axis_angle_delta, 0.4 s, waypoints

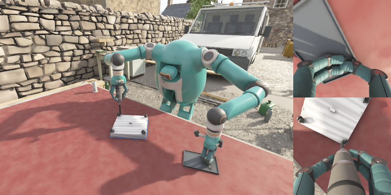R 490 -150 918, 1 -1 -100, 90 -43 2, 24, tips 0 -21 145, 12 21 147, -12 20 146. L 476 424 762, 1 7 -100, -99 15 0, 0, tips 0 5 128, 12 -4 129, -12 -3 129. Base. Camera 1048 486 1312, -72 -55 -43, -61 79 2

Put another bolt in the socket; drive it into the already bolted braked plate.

right position: 0.0 0.0 0.1; gripper: 0.9; thumb: 0.0 2.1 -0.9; index: 0.0 -2.0 -0.8; middle: 0.0 -1.4 -0.6
left position: 0.0 0.0 0.0; thumb: 0.0 -0.1 0.0; index: 0.0 0.2 0.0; middle: 0.0 0.0 0.1
